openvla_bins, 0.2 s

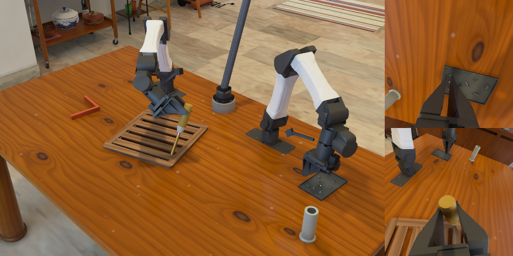R -18 -60 1672, 69 72 -7, -30 19 -93, 31. L 374 147 1570, -13 87 48, 75 -23 62, 9. Camera 1026, -2 -84 -54

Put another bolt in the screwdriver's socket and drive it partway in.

128 128 128 128 128 128 72 162 122 137 131 126 112 31
